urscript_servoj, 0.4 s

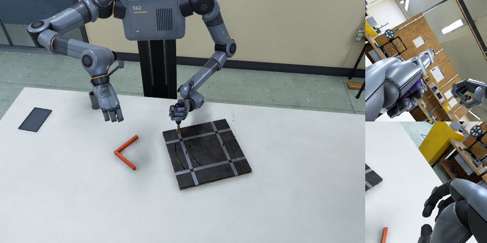R joints 57 67 -53 116 59 -65 45, 609 -150 274, 0 0 -100, 95 32 0, 3, tips 17 32 107, 25 60 109, 6 44 75, -13 40 67. L joints -6 31 -42 107 33 30 73, 488 32 190, 25 -93 26, -92 -31 -23, 0, tips 69 -94 79, 25 -46 84, 6 -35 72, -13 -37 72. Torso joints 668. Base. Camera 1411 43 1087, -69 5 -73, 7 100 0
servoj([0.9865, 1.1702, -0.9316, 2.0290, 1.0275, -1.1372, 0.7901]) # right
rq_move(248) # right
set_thumb([0.017, 0.032, 0.107]) # right
set_index([0.025, 0.060, 0.109]) # right
set_middle([0.006, 0.044, 0.075]) # right
set_ring([-0.013, 0.040, 0.067]) # right
servoj([-0.1004, 0.5430, -0.7407, 1.8762, 0.5810, 0.5158, 1.2766]) # left
rq_move(255) # left
set_thumb([0.069, -0.094, 0.079]) # left
set_index([0.025, -0.046, 0.084]) # left
set_middle([0.006, -0.035, 0.072]) # left
set_ring([-0.013, -0.037, 0.072]) # left
set_torso([0.668])
set_base([0.000, 0.000, 0.0000])

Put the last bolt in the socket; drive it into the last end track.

servoj([0.9887, 1.1678, -0.9323, 2.0265, 1.0281, -1.1388, 0.7895]) # right
rq_move(247) # right
set_middle([0.006, 0.044, 0.074]) # right
servoj([-0.1128, 0.5436, -0.7313, 1.8855, 0.5951, 0.4767, 1.2825]) # left
set_thumb([0.067, -0.095, 0.079]) # left
set_index([0.025, -0.046, 0.081]) # left
set_middle([0.006, -0.037, 0.068]) # left
set_ring([-0.013, -0.038, 0.068]) # left
set_base([0.000, 0.000, 0.0003])
